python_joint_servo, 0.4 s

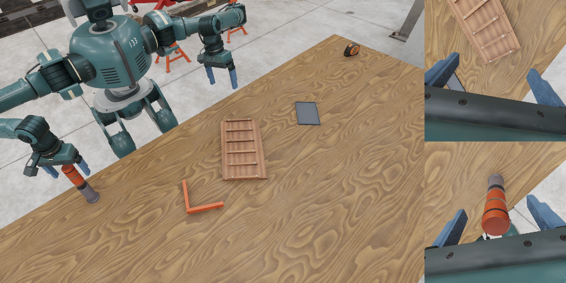R joints 118 82 -110 124 -83 94 -103, 348 -348 173, 1 0 -100, -57 -82 0, 97. L joints 96 67 -73 127 -89 99 -22, 395 261 244, 29 1 -96, -95 -15 -29, 110. Torso joints 316. Base. Camera 1027 -226 851, -54 35 -76, 61 79 -7
right.servo_j([2.062, 1.423, -1.916, 2.162, -1.440, 1.645, -1.798])
right.gripper.move(0.097)
left.servo_j([1.676, 1.165, -1.267, 2.216, -1.553, 1.722, -0.381])
left.gripper.move(0.110)
torso.move(0.316)
base.move(0.000, 0.000, 0.000)

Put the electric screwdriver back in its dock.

right.servo_j([2.142, 1.383, -1.819, 2.111, -1.322, 1.781, -1.789])
right.gripper.move(0.110)
left.servo_j([1.666, 1.169, -1.274, 2.223, -1.565, 1.712, -0.380])
torso.move(0.321)
